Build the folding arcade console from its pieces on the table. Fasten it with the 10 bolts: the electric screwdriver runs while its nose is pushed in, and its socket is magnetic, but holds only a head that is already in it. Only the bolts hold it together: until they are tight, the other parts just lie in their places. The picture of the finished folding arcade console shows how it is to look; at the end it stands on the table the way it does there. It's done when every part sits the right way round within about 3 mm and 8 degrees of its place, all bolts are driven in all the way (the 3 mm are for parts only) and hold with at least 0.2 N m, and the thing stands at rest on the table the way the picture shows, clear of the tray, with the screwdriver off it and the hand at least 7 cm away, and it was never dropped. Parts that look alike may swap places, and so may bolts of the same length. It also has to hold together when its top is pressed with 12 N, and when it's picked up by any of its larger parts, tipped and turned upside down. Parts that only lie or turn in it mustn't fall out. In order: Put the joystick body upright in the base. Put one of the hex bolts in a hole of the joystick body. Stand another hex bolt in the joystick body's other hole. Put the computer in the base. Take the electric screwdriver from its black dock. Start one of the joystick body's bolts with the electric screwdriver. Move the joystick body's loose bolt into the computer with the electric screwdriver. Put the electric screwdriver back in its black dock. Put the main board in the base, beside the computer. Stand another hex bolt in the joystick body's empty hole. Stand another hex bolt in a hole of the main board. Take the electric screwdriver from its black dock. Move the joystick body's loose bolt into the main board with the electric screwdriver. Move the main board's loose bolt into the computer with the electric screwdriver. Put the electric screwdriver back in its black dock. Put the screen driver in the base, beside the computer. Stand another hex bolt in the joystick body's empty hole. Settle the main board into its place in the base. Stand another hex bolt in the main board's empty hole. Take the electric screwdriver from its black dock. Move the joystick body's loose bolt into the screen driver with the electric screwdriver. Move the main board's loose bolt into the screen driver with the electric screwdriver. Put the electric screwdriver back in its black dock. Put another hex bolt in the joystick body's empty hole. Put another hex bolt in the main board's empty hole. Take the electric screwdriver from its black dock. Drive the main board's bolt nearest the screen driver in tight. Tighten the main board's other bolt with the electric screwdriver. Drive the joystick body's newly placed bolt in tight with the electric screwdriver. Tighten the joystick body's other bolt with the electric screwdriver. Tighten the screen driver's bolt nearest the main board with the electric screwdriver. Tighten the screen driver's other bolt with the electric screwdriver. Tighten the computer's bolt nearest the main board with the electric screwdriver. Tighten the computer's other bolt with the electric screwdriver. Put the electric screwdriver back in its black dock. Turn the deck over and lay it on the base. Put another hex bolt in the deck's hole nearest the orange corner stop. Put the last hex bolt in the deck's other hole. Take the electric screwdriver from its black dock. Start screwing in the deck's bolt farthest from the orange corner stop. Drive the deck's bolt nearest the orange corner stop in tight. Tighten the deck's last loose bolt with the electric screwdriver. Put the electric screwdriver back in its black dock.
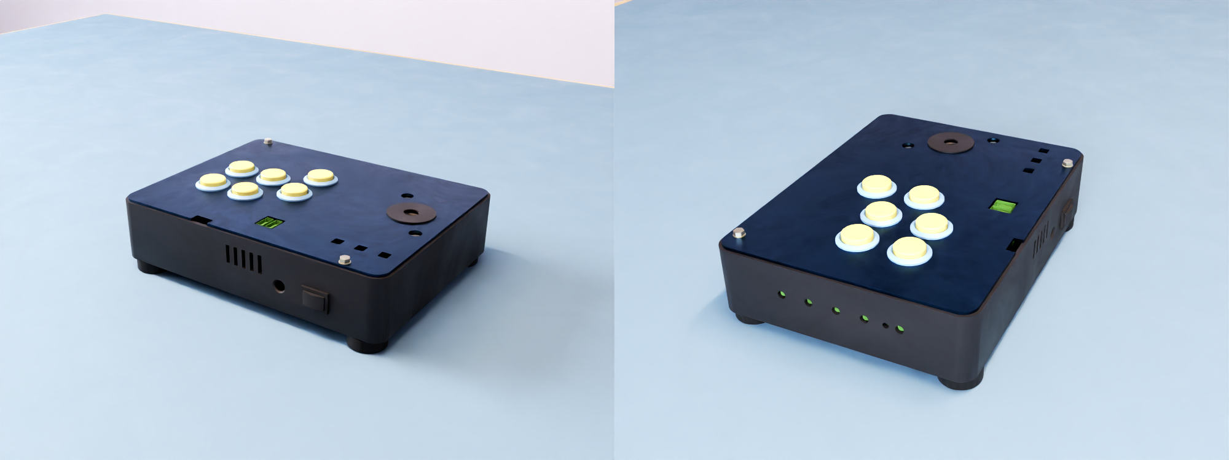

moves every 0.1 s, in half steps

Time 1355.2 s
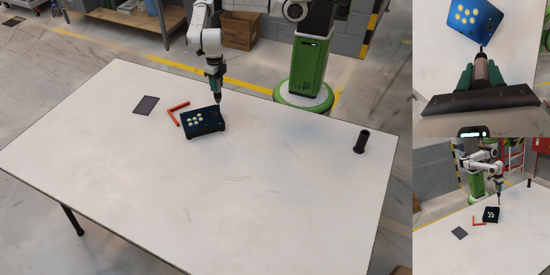C546 R494717529500600500557500582033e495656612

R498524501
R498532501
R499532503
R500524500
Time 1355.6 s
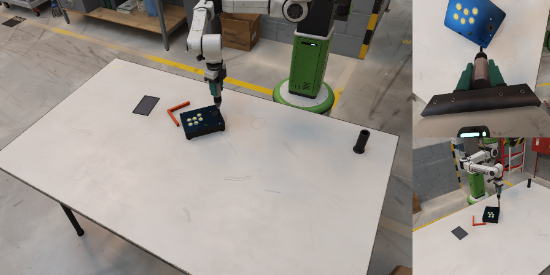C546 R494723529500600500557500582033e495659612

R500514500
R503506501
hold
R500498500
